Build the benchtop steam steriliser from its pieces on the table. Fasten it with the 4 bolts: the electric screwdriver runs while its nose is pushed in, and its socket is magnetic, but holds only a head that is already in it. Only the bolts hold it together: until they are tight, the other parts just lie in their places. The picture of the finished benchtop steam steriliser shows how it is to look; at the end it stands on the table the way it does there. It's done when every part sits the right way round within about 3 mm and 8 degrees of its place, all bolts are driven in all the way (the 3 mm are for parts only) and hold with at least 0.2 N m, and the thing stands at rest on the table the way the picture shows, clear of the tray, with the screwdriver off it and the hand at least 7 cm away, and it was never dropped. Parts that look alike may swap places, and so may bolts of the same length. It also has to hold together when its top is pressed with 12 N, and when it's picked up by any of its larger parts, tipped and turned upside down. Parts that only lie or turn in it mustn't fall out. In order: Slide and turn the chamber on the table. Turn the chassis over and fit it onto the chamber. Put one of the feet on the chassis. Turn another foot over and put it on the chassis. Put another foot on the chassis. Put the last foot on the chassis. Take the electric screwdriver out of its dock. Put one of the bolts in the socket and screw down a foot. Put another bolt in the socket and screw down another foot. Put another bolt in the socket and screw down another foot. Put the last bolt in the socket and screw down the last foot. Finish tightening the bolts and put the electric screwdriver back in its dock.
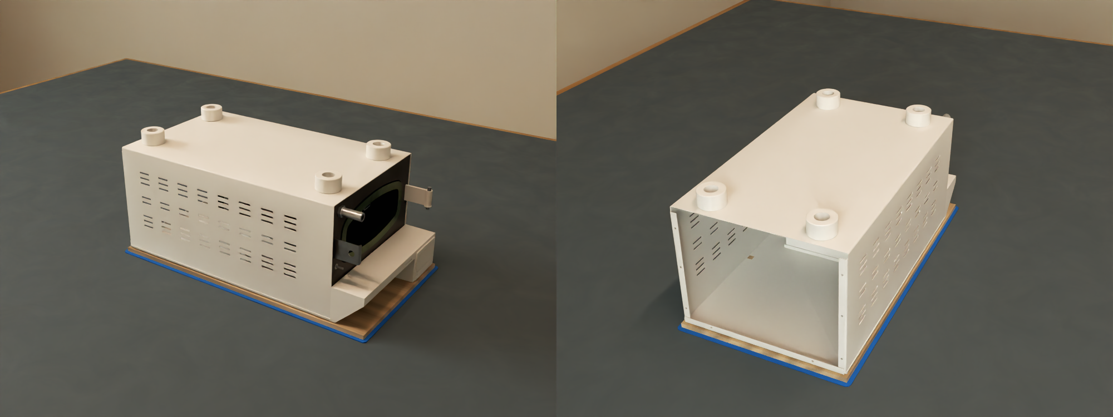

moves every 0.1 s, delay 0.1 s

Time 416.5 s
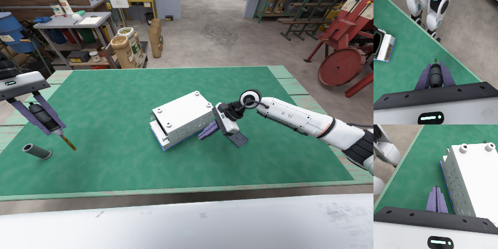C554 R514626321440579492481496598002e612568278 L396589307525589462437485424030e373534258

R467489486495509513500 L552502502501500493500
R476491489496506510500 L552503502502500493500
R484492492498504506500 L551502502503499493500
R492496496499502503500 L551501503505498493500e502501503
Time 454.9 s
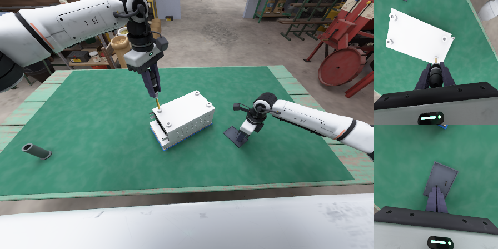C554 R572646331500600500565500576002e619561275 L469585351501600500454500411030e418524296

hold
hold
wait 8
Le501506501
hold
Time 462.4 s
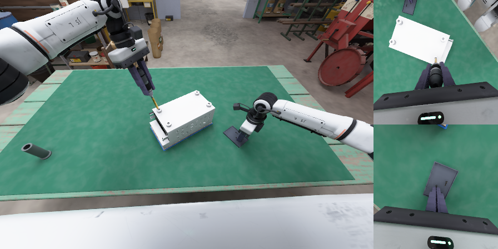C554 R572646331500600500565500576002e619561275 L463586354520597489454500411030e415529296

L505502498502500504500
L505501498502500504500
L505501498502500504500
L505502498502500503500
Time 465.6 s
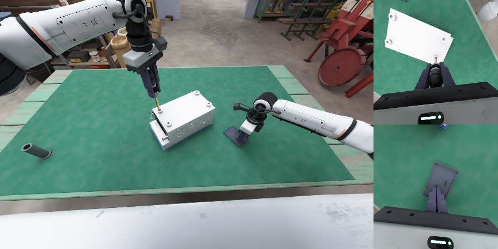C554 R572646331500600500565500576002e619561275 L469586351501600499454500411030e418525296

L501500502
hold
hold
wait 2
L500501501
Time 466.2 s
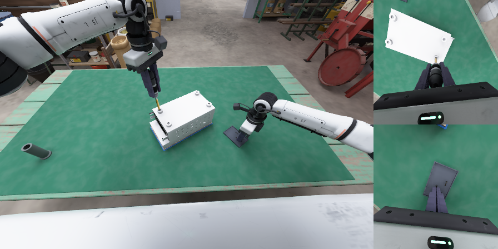C554 R572646331500600500565500576002e619561275 L469586351502600498454499411030e418525296

hold
hold
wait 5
Le499505500
hold
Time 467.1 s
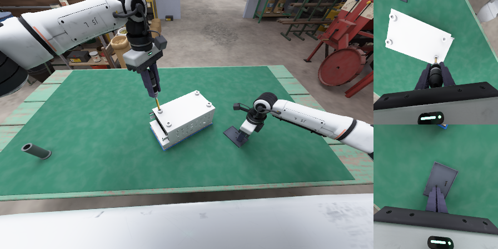C554 R572646331500600500565500576002e619561275 L469586351502600498454499411030e418526296

hold
L500499500
L500496500
L500494500
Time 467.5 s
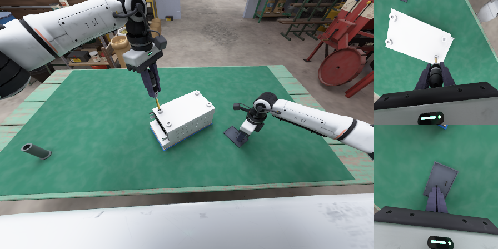C554 R572646331500600499565500576002e619561275 L469585351502600498454499411030e418526296

L500492500
L500492500
L500492500
L501490500
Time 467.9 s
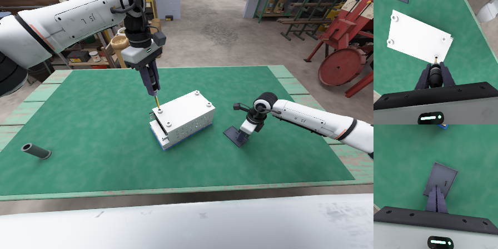C554 R572646331500600500565500576002e619561275 L469582351502600498454500411030e418525296

L501487500
L497491500501500501500
L493499500
L494503500
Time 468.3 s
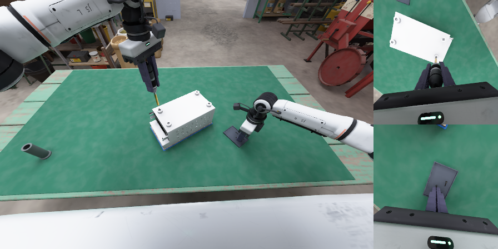C554 R572646331500600500565500576002e619561275 L468579351502600499454500411030e418523296

hold
hold
hold
hold
hold
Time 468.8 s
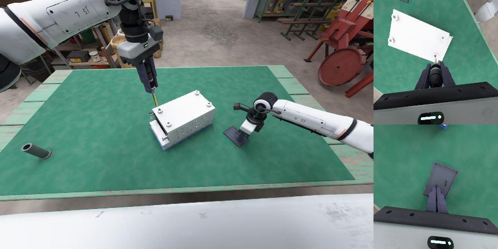C554 R572646331500600499565500576002e619561275 L467580351502600499454500411030e417524296

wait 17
L499500500
L498503502497500495500
L496506503494500489500
L494508504494500487500
L494509503494500488500
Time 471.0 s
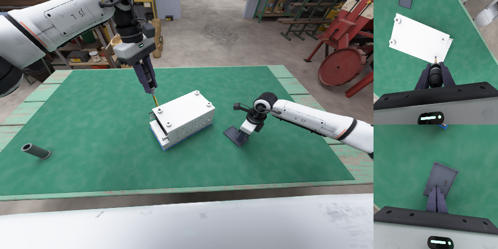C554 R572646331500600499565500576002e620561275 L466582352515599492454500411030e415527295

L495507502495500491500
L497506501497500494500
L499504501499500497500
hold
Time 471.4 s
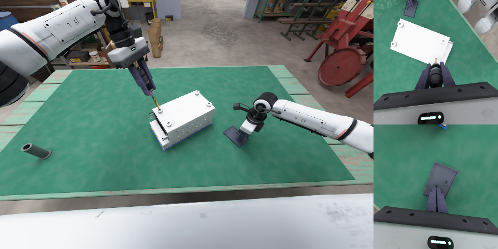C554 R572646331500600500565500576002e620561275 L464585353525596487454500411030e414531295

L500499500
hold
hold
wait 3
L501501499499500500500
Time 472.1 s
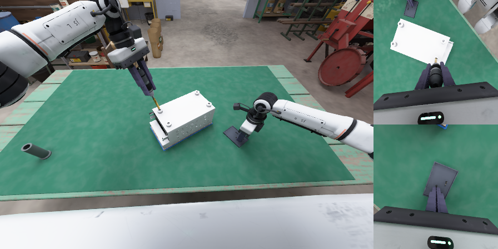C554 R572646331500600500565500576002e619561275 L464585353525596487454500411030e414531295

hold
L500501500
L499501500
L499501500
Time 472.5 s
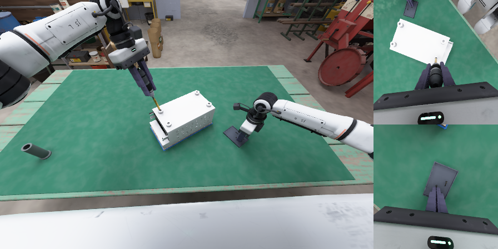C554 R572646331500600499565500576002e619561275 L464586353525596487454500411030e415531295

L498500500
L498500501
L498500501
hold
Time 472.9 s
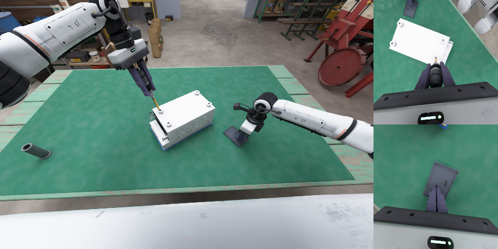C554 R572646331500600500565500576002e619561275 L463586353525596486454500411030e415531295

L500500500501500501500
L501499500502500503500
L503499499502500504500
L504500498502500504500
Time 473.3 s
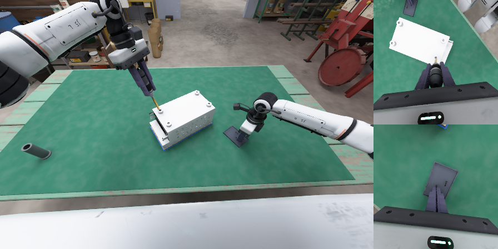C554 R572646331500600500565500576002e619561275 L464586353522597488454500411030e414531295

L505500498502500504500
L504500498502500504500
L504500498502500504500
L504500498502500504500
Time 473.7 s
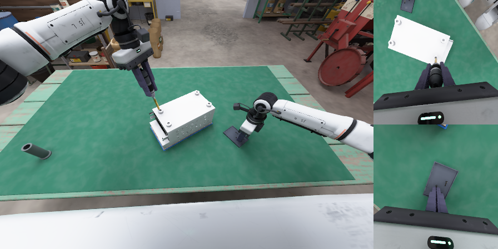C554 R572646331500600499565500576002e619561275 L466586352516598492454500411030e415529295

L504500498502500504500
L504500498502500503500
L504500498502500503500
L504500498502500504500
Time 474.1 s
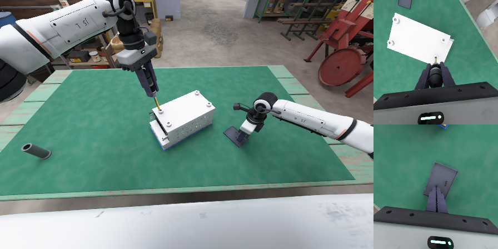C554 R572646331500600500565500576002e619561275 L467585351510599495454500411030e416528296

L504500499502500505500
L503501501503500507500
L501502502503500506500
hold
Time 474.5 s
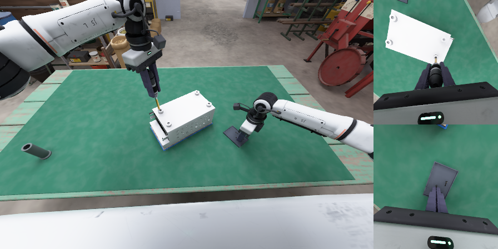C554 R572646331500600500565500576002e619561276 L469585351501600498454499411030e418527297

L499503502
L499500501500500500500
hold
hold
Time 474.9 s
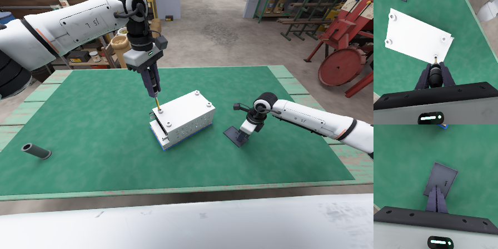C554 R572646331500600499565500576002e619561275 L469585351501600498454499411030e419526297

L499500501
hold
hold
hold
hold
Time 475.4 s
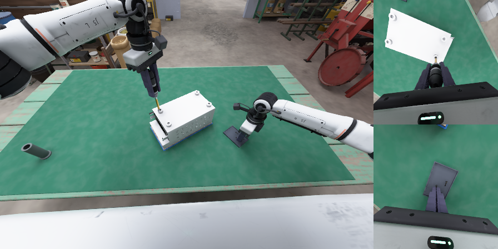C554 R572646331500600500565500576002e619561275 L469585351501600498454499411030e419526297

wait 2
L500500500501500501500
L501500499502500501500
L502500498
L503500497
L503500498500500500500
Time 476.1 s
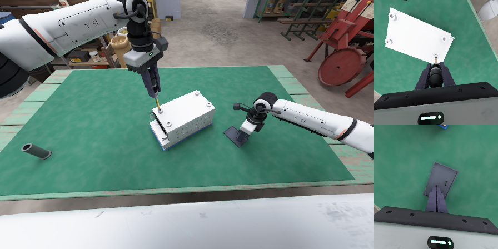C554 R572646331500600500565500576002e620561275 L469585351500600500454500411030e418526296

L502500499
L501500499500500500500
hold
hold
